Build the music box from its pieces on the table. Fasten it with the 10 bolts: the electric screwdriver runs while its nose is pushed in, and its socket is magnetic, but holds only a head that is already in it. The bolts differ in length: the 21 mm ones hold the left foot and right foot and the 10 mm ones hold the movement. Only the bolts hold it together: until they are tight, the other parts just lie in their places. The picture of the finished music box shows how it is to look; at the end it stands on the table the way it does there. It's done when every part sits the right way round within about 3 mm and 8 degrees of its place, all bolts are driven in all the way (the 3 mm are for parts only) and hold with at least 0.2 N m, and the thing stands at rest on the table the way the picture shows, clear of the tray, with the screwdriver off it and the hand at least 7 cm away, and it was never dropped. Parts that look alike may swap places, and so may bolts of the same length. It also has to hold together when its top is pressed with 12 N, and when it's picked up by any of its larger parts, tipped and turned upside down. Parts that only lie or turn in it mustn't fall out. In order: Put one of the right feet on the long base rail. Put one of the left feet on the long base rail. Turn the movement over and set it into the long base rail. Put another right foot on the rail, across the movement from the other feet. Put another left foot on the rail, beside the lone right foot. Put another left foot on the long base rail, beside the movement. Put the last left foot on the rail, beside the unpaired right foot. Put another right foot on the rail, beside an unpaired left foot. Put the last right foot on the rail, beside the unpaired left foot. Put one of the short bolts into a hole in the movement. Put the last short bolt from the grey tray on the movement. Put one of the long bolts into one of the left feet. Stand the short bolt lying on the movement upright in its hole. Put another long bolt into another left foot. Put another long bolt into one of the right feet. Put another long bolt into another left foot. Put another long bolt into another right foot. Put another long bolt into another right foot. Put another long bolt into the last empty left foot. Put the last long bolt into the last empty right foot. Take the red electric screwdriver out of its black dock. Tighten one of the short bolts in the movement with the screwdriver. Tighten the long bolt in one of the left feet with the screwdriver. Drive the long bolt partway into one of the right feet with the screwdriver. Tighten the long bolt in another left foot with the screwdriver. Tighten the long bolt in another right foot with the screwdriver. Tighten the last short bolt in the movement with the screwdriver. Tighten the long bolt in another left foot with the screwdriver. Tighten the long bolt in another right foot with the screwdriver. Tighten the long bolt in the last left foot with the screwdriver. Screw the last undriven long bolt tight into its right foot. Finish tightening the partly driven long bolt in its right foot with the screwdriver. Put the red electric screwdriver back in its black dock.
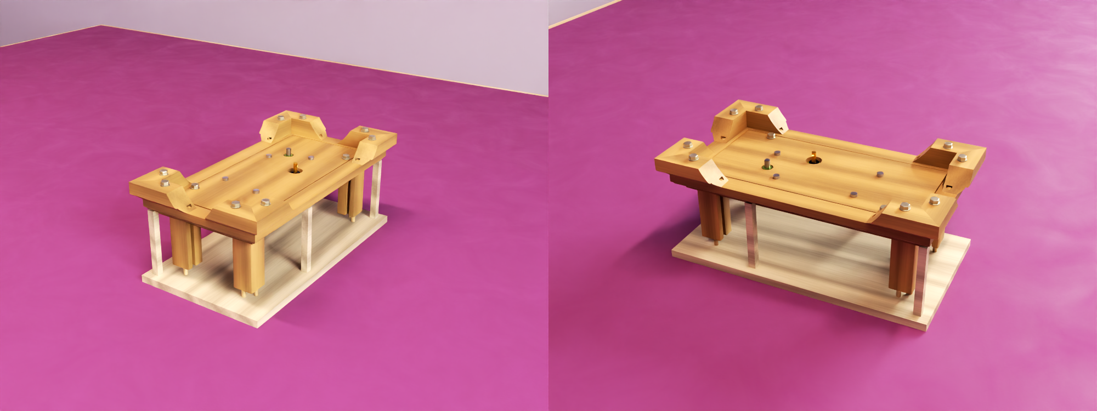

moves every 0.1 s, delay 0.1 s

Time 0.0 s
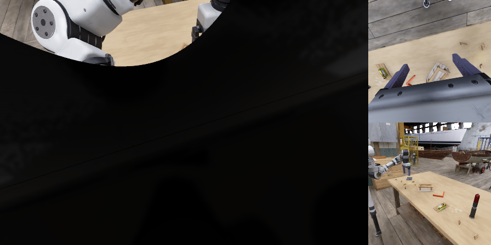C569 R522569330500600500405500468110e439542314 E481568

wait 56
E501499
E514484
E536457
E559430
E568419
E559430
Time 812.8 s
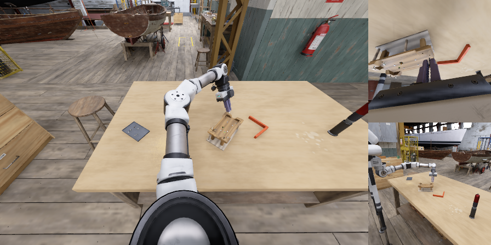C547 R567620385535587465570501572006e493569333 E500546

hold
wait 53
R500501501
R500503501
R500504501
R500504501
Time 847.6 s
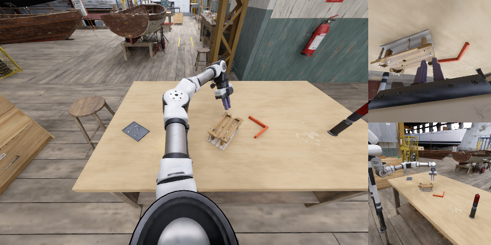C547 R564616385535587465572499570015e492568332 E500546

R461489499514508497500
R458494499515509497500
R457497498515509497500
R456500497515509497500
R454501498515509497500
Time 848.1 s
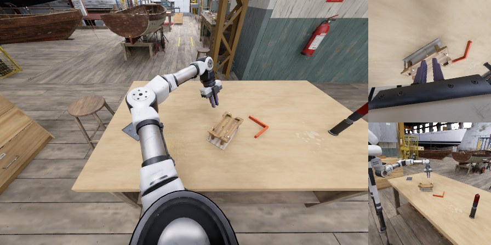C546 R543611385537592484580478556015e466562326 E500546

R452501497515509498500
R452500497515509499500
R452501497515509499500
R451503497515509499500
R449504498515509500500
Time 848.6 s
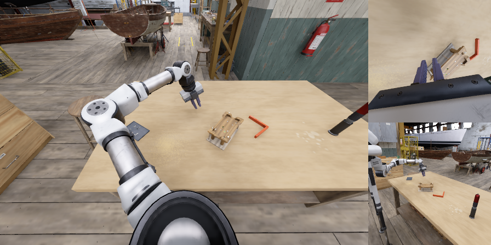C547 R517611383539592505587462532015e442563311 E500546

R449504498515509501500
R449504497515509501500
R449505497515509501500
R450507497516508502500
R451508497516508503500
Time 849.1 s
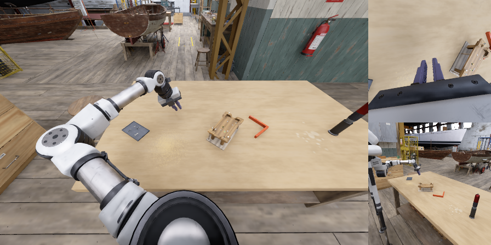C547 R489614382540589524591458506015e424569291 E500546

R451508498515508503500
R451509498515508503500
R451511497516508503500
R452511496516508504500
R454510495515507505500
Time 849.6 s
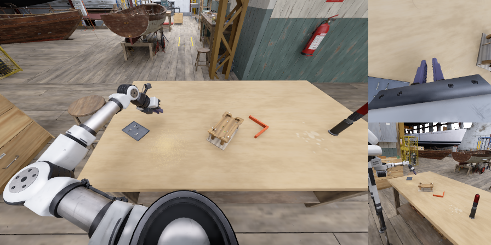C547 R460619380540580546592467478015e413583267 E500546

R455511494515507505500
R454513495516507505500
R454515497516507506500
R456515499516506506500
R458517499515506506500
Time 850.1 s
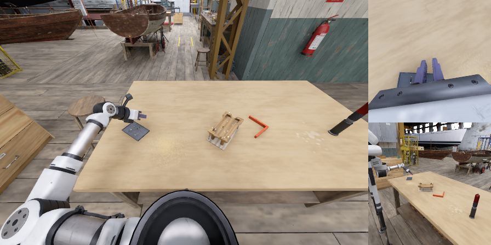C547 R438625378539569561590483461015e412595254 E500546

R460521497515505506500
R467524497512504506500
R478524498507502504500
R490519499503501502500
R496510500
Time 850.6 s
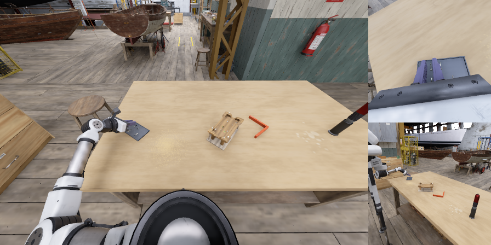C547 R422637377538559571588500452015e415611247 E500546

hold
R500500500
hold
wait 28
R500503500500501499500
R501509500500504499500
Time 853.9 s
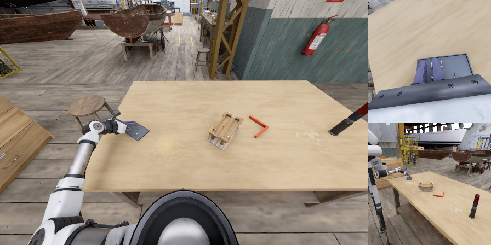C547 R421638377538559571588500452015e416612247 E500546

R501513500500505499500
R501513500
R500510500
R500506501
R500502501500500500485
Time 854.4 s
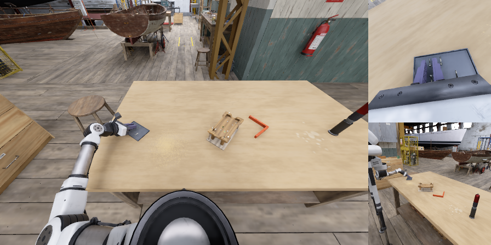C547 R421644377542558569586499448015e417615248 E500546

R500501500
hold
hold
hold
hold
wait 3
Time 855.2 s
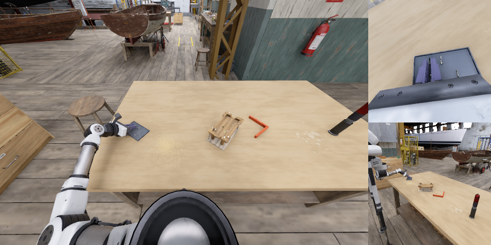C546 R421644377542558569586499448006e418615248 E500546

hold
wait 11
R501497501
R504489501
R511478502499499500500
R523469501494498498500
